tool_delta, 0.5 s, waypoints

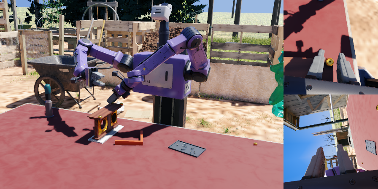R -191 312 1336, 62 0 -78, 0 100 0, 30. L -152 447 1449, -61 71 35, 50 0 87, 30. Base. Camera 593, 1 27 96, 100 -2 0

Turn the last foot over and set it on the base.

R500500500500500500500 L515501481499500501505 B500500500
